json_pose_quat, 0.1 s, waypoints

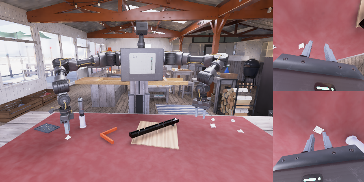R 444 -529 55, 0 0 -100, -99 -16 0, 28. L 409 382 92, -8 6 -100, -74 -67 2, 40. Base. Camera 1359 -188 527, -96 11 -24, 11 99 0
{"right": {"position": [0.444, -0.529, 0.055], "rotation": [0.001, -0.760, 0.649, 0.000], "gripper": 0.028}, "left": {"position": [0.409, 0.382, 0.092], "rotation": [0.012, -0.914, 0.403, 0.046], "gripper": 0.040}, "base": [0.000, 0.000, 0.000]}

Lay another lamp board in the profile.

{"right": {"position": [0.444, -0.529, 0.033], "rotation": [0.006, -0.760, 0.650, 0.003]}, "left": {"position": [0.410, 0.382, 0.092]}}
